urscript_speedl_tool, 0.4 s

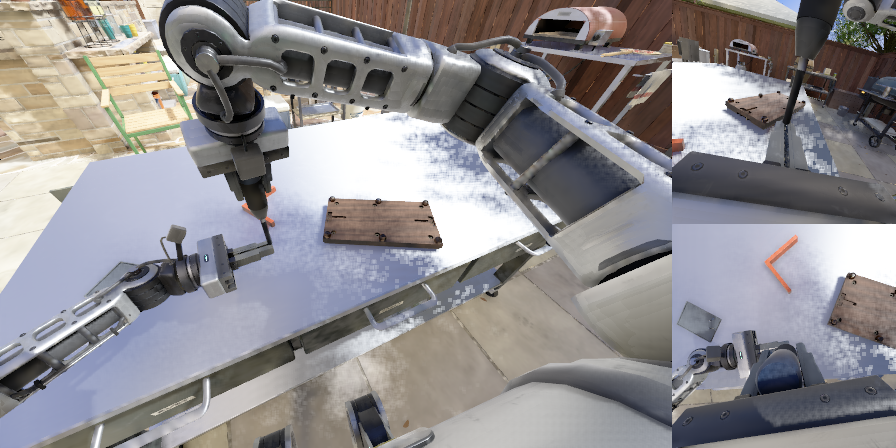R -136 216 299, -16 94 29, 87 0 49, 34. L -143 363 292, 89 6 46, 46 0 -89, 3. Base. Head -18 45. Camera 469, 0 71 71, 100 0 0

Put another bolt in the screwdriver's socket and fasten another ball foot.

speedl(in_tool([0.000, 0.000, 0.000, 0.00, 0.00, 0.00]), a=5) # right
rq_move(199) # right
speedl(in_tool([0.000, 0.000, 0.000, 0.00, 0.00, 0.00]), a=5) # left
rq_move(243) # left
set_base([0.000, 0.000, 0.000])
set_head([0.00, 0.00])
